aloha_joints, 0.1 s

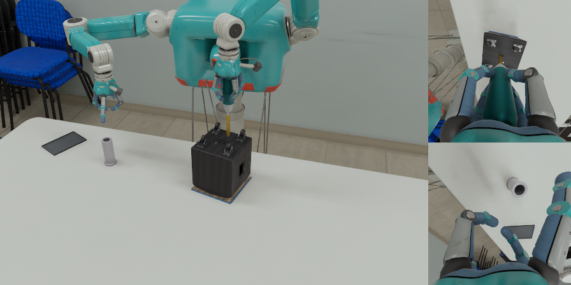R joints 30 84 -29 126 -93 91 -54, 340 -391 951, 0 -1 -100, 20 -98 1, 11, tips 0 -12 111, 96 0 108, 0 12 111, -94 0 110. L joints 141 30 -129 91 -28 60 86, 440 67 1102, 0 0 -100, 79 61 0, 26, tips 0 20 122, 20 0 122, 0 -20 122, -21 0 122. Torso joints 459. Base. Camera 1589 264 1693, -82 -17 -55, -20 98 -1
[2.453, 0.529, -2.256, 1.586, -0.487, 1.045, 1.500, 0.21, 0.000, 0.020, 0.122, 0.020, 0.000, 0.122, 0.000, -0.020, 0.122, -0.021, 0.000, 0.122, 0.523, 1.470, -0.500, 2.206, -1.631, 1.589, -0.941, 0.09, 0.000, -0.012, 0.111, 0.096, 0.000, 0.108, 0.000, 0.012, 0.111, -0.094, 0.000, 0.110, 0.459, 0.000, 0.000, 0.000]

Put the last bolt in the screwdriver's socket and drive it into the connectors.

[2.438, 0.518, -2.261, 1.603, -0.497, 1.010, 1.511, 0.09, 0.000, -0.010, 0.102, -0.022, 0.003, 0.086, 0.002, 0.020, 0.089, 0.019, 0.003, 0.088, 0.522, 1.471, -0.500, 2.206, -1.631, 1.588, -0.941, 0.09, 0.000, -0.012, 0.111, 0.095, 0.000, 0.109, 0.000, 0.012, 0.111, -0.097, 0.000, 0.107, 0.459, 0.000, 0.000, 0.000]
